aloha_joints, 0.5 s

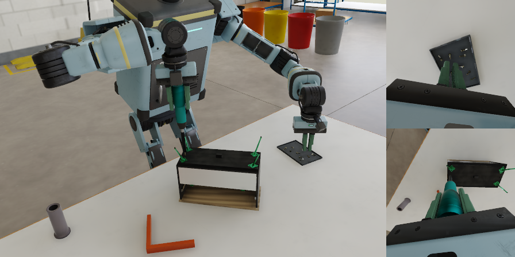R joints 115 51 -83 120 -81 98 -74, 405 -216 322, 2 -1 -100, 58 81 1, 36. L joints 69 33 -60 79 -123 88 -8, 536 248 37, 0 0 -100, -70 -71 0, 8. Torso joints 468. Base. Camera 1143 -685 716, -72 50 -48, 60 80 -7
[1.196, 0.580, -1.051, 1.370, -2.143, 1.532, -0.133, 0.07, 2.015, 0.884, -1.447, 2.097, -1.411, 1.717, -1.293, 0.33, 0.468, 0.000, 0.000, 0.000]

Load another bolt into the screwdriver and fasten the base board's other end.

[1.171, 0.577, -1.014, 1.382, -2.168, 1.551, 0.129, 0.08, 2.015, 0.868, -1.448, 2.082, -1.407, 1.724, -1.291, 0.00, 0.468, 0.000, 0.000, 0.000]
